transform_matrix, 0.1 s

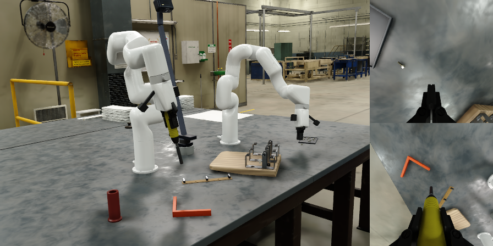R 425 -469 306, 9 18 -98, -97 23 -5, 33. L 439 487 69, 8 -25 -97, 76 -61 22, 0. Camera 1361 -1286 538, -71 68 -19, 69 72 -4
right matrix: -0.221 -0.971 0.092 0.425 -0.955 0.234 0.180 -0.469 -0.196 -0.048 -0.979 0.306; gripper: 0.033
left matrix: 0.642 0.762 0.079 0.439 0.754 -0.609 -0.247 0.487 -0.140 0.218 -0.966 0.069; gripper: 0.000

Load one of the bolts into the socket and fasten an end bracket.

right matrix: -0.221 -0.971 0.093 0.425 -0.955 0.234 0.180 -0.469 -0.197 -0.049 -0.979 0.307; gripper: 0.000
left matrix: 0.699 0.713 0.056 0.439 0.702 -0.669 -0.244 0.490 -0.136 0.210 -0.968 0.068
